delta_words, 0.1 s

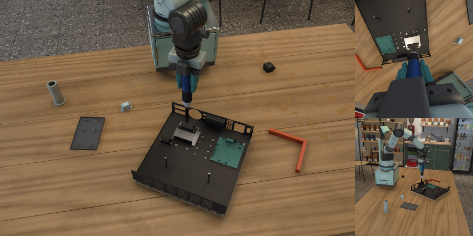R 16 640 668, 0 100 0, -92 0 40, 33. Camera 892, -2 76 64, 100 2 0

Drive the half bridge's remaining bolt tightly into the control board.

R left 26 down 1 away 8 tipaway 0 close 32
